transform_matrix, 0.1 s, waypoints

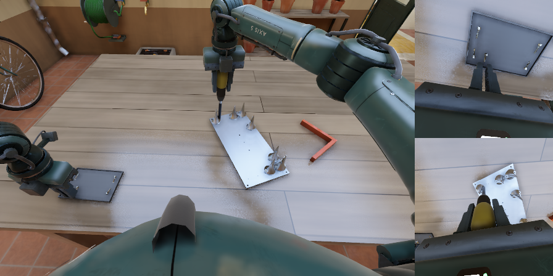R 606 -120 159, 1 0 -100, 0 -100 0, 35. L 365 331 28, 0 0 -100, -21 -98 0, 7. Base. Camera 106 -10 489, 66 -8 -75, -13 -99 0
right matrix: 1.000 0.000 0.011 0.606 0.000 -1.000 -0.002 -0.120 0.011 0.002 -1.000 0.159; gripper: 0.035
left matrix: 0.979 -0.206 0.003 0.365 -0.206 -0.979 0.003 0.331 0.002 -0.003 -1.000 0.028; gripper: 0.007
base: 0.000 0.000 0.000

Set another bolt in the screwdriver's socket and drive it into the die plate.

right matrix: 1.000 0.000 0.013 0.606 0.000 -1.000 -0.003 -0.121 0.013 0.003 -1.000 0.154; gripper: 0.001
left matrix: 0.979 -0.206 0.002 0.366 -0.206 -0.979 0.003 0.331 0.001 -0.003 -1.000 0.029; gripper: 0.009
base: 0.000 0.001 0.001
